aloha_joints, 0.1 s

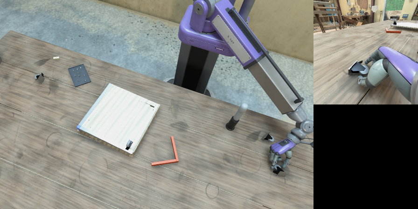R joints -62 68 259 -58 -75 158, 557 558 21, 60 23 -76, 43 -90 7, 25, tips 15 17 122, 15 78 123, 6 36 87, -9 31 78, -18 32 71. Torso joints 690. Base. Camera 1111 70 1107, -52 -14 -85, -34 94 5
[-1.074, 1.194, 0.259, -1.015, -1.316, 2.760, 0.27, 0.015, 0.017, 0.122, 0.015, 0.078, 0.123, 0.006, 0.036, 0.087, -0.009, 0.031, 0.078, -0.018, 0.032, 0.071, 0.690, 0.000, 0.000, 0.000]

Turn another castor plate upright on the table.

[-1.072, 1.189, 0.261, -1.017, -1.312, 2.763, 0.27, 0.014, 0.018, 0.122, 0.015, 0.078, 0.123, 0.006, 0.036, 0.087, -0.009, 0.032, 0.078, -0.018, 0.032, 0.071, 0.690, 0.000, 0.000, 0.000]
